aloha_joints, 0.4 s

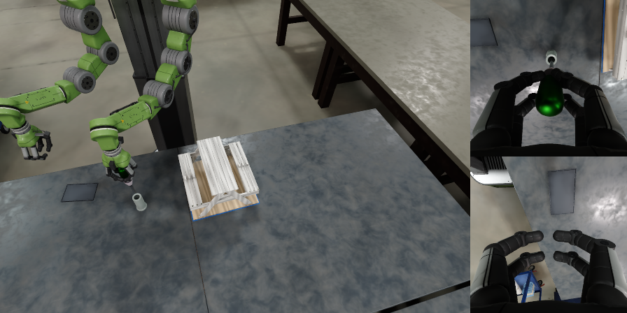R joints 28 -12 73 49 125 141 97, 462 -402 987, 0 0 -100, 100 0 0, 13, tips 18 -14 131, 18 14 130, -18 15 131, -18 -14 131. L joints -22 29 31 52 56 -140 -13, 591 -22 1010, 2 -4 -100, 0 100 -4, 7, tips 23 11 142, 18 -13 143, -18 -4 140, -18 10 142. Torso joints 801. Base. Camera 1208 404 1909, -62 1 -78, 0 100 0
[-0.392, 0.507, 0.536, 0.900, 0.971, -2.443, -0.225, 0.06, 0.023, 0.011, 0.142, 0.018, -0.013, 0.143, -0.018, -0.004, 0.140, -0.018, 0.010, 0.142, 0.489, -0.209, 1.274, 0.849, 2.182, 2.469, 1.690, 0.10, 0.018, -0.014, 0.131, 0.018, 0.014, 0.130, -0.018, 0.015, 0.131, -0.018, -0.014, 0.131, 0.801, 0.000, 0.000, 0.000]

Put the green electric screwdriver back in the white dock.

[-0.397, 0.510, 0.517, 0.903, 0.953, -2.414, -0.241, 0.00, 0.018, -0.004, 0.134, 0.018, 0.015, 0.128, -0.018, 0.013, 0.129, -0.018, -0.014, 0.128, 0.487, -0.212, 1.275, 0.853, 2.181, 2.468, 1.693, 0.10, 0.018, -0.014, 0.131, 0.018, 0.014, 0.131, -0.018, 0.015, 0.131, -0.018, -0.014, 0.131, 0.801, 0.000, 0.000, 0.000]
